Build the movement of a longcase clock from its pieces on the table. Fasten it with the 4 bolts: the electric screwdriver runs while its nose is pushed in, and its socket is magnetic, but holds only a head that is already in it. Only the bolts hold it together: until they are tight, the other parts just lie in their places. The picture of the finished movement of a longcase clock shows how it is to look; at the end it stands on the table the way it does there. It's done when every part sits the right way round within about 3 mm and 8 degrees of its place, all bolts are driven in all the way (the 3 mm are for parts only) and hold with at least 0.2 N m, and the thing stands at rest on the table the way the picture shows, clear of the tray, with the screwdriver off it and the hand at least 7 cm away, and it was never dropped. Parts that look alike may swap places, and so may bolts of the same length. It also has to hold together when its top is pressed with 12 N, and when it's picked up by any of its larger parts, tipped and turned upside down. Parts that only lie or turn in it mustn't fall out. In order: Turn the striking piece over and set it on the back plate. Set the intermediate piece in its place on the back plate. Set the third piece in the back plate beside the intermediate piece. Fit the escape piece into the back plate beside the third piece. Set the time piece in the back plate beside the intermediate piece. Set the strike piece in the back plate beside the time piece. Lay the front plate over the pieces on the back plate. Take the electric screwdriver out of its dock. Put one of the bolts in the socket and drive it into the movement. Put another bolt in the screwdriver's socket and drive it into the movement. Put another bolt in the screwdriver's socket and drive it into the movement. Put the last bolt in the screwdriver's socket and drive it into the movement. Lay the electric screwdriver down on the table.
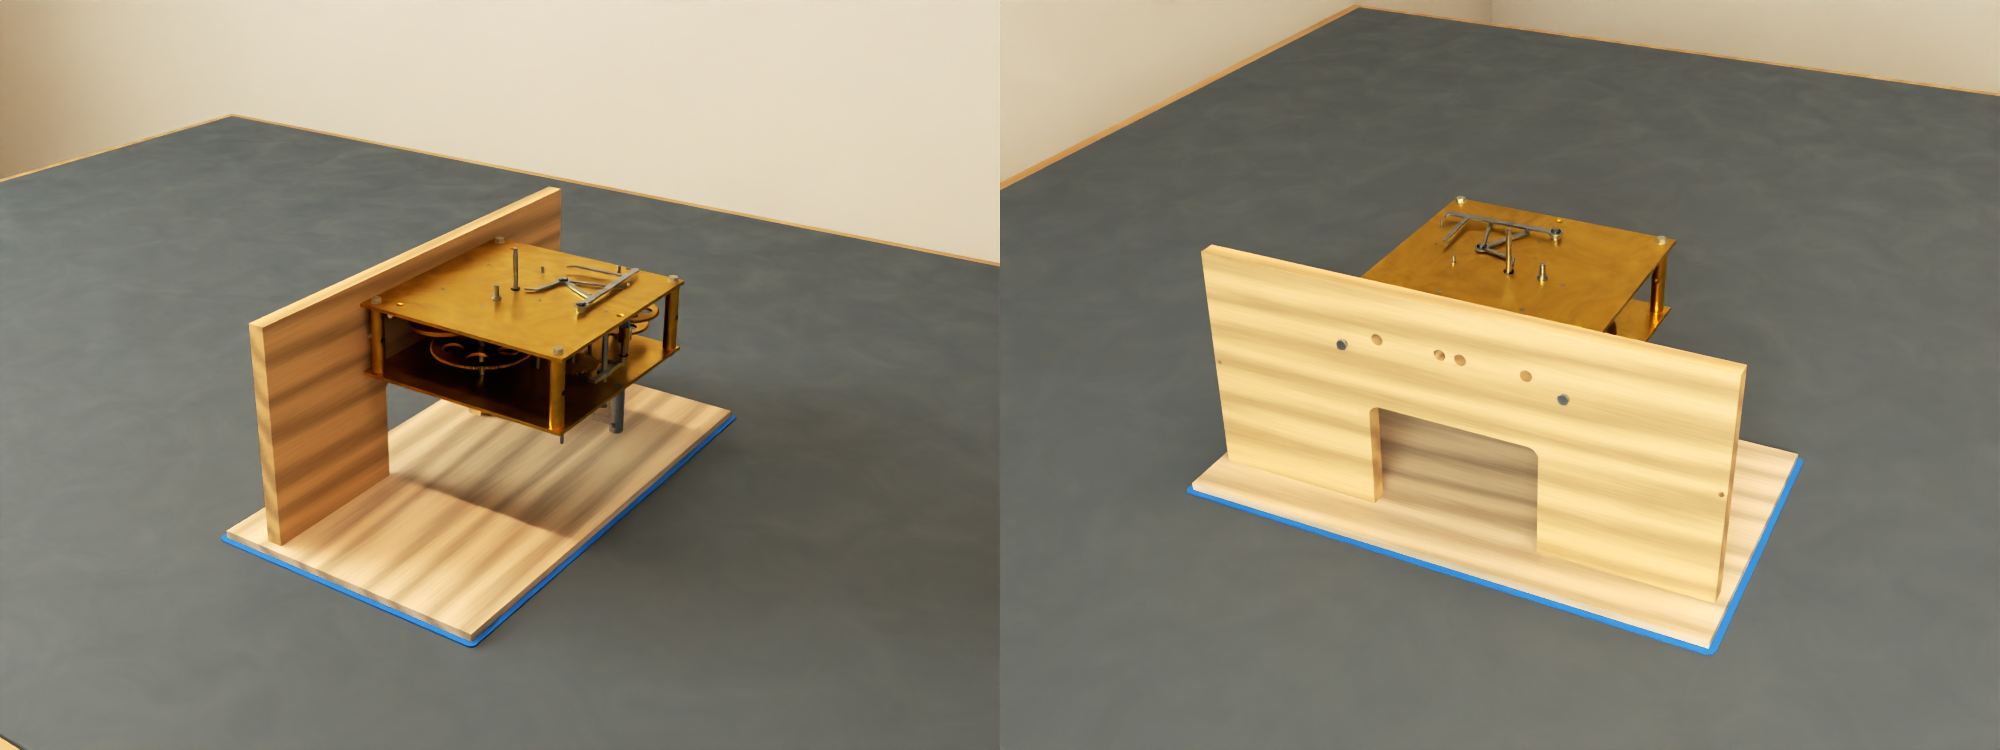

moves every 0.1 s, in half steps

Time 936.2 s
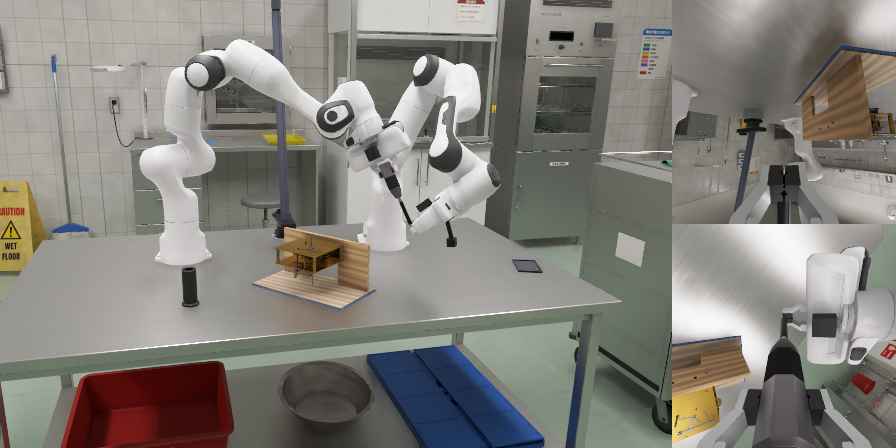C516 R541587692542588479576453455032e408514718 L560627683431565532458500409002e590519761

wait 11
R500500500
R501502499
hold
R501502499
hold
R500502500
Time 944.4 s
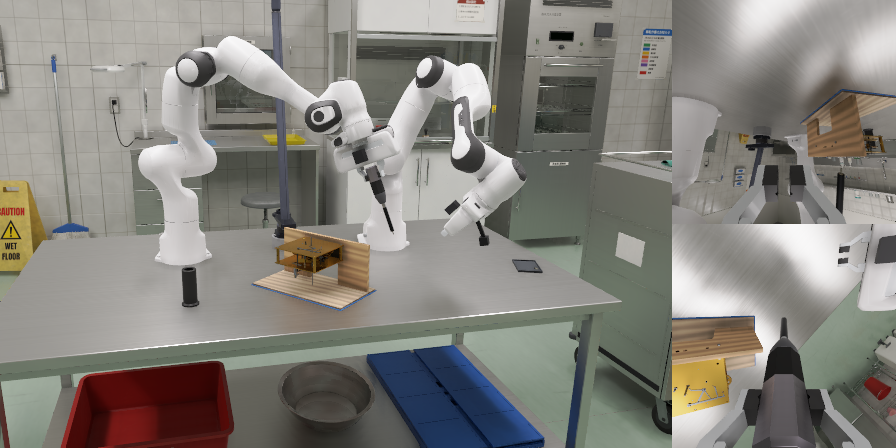C516 R528588680532593484581464454032e402511719 L586630685439574528460502408008e591520764

R420492432508498520500 L586544543494496476500
R420488429508498520500 L586544543494496476500
R419488431508498520500 L586542543492496477500
R419490431508498520500 L588540541491496476500
R420488432508498520500 L591538541492496474500e508502517
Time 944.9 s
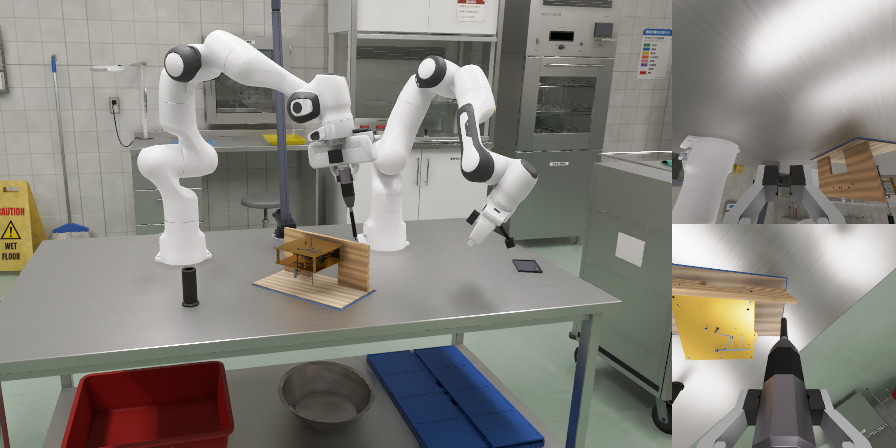C516 R508587663515598492587483454032e396509720 L608641696454586521464503407008e592519768

R420488432508500520500 L592536540492496474500
R423488435509500519500 L593538541492494477500
R433494443507498516500 L592536540491494476500
R452506457505498511500 L593536541491494476500
R471520475503500509500 L593534539491496476500e523514516
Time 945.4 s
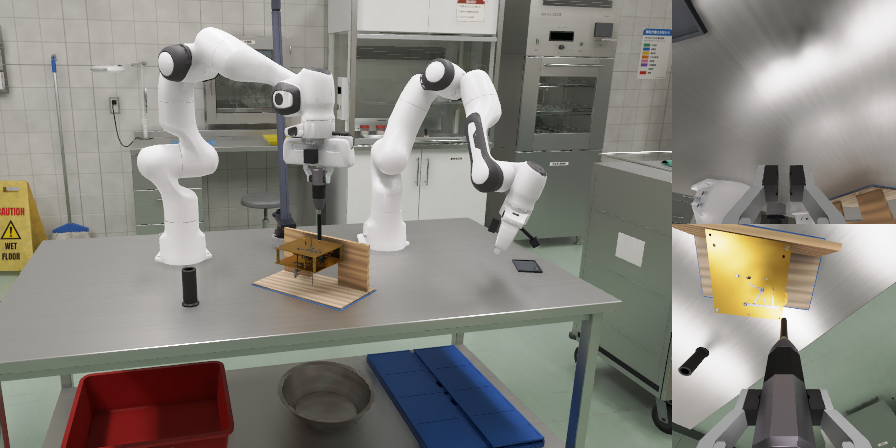C516 R490585648501600498589498455032e393509718 L632651707472595512470503405008e596521772

R486528488 L593534539491496476500
R496524498 L593532539491494476500
R500512500 L593532539491494476500
L591530538491494478500e531526515
L582526533491496478500
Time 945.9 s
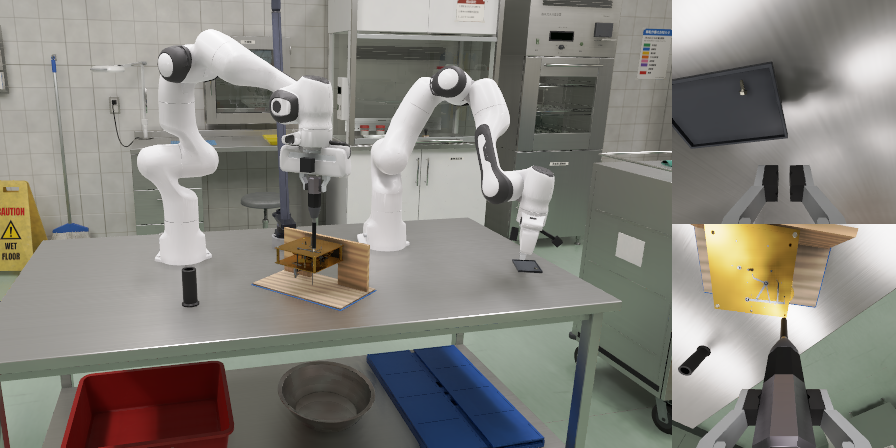C516 R488590647499600499589500455032e394510716 L656659717490599504474501403008e603526775

L570520528492496483500
L546514517495496486500
L528508512
L511504503499500496500
hold
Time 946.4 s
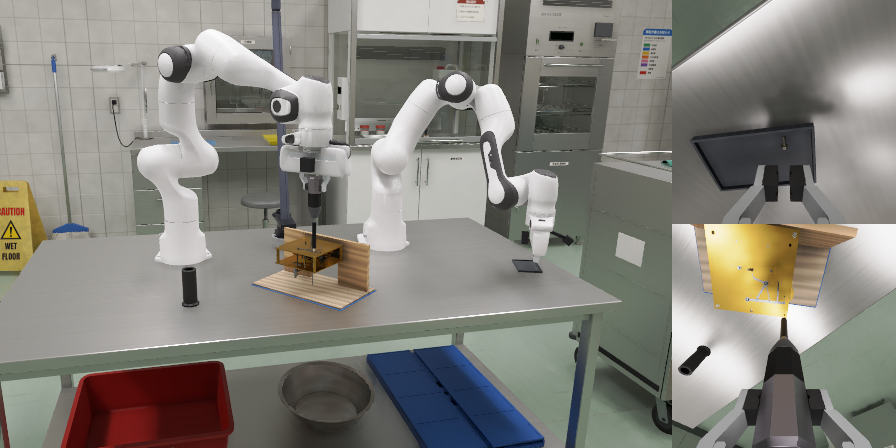C516 R488590647499600499589500455032e394510716 L667662722500600500477500403008e607530777

hold
hold
hold
hold
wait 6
R500500500
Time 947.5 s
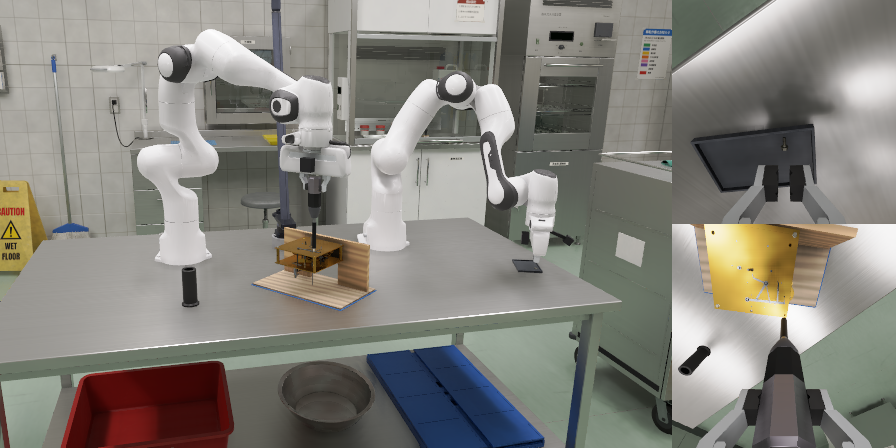C516 R488590647499600499589500455032e394510716 L667662722500600500477500403008e607530777

R501504501
R501506501
R503508500
R501506499
R503508500
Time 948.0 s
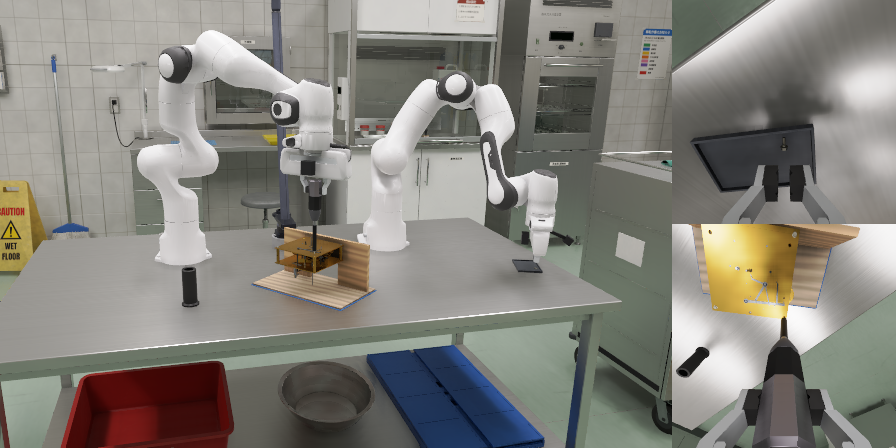C516 R488592647499600499589500455032e394510716 L667662722500600500476500403008e607530777

R501504501
R500502500
hold
hold
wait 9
R500500500
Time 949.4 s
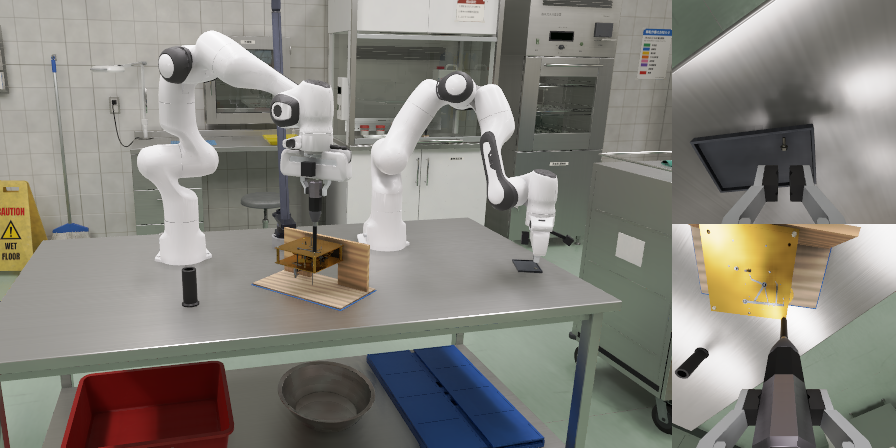C516 R488593647499600499589500455032e395510715 L667662722500600500476500403008e607530777

hold
R500502500
hold
hold
hold
R499500501
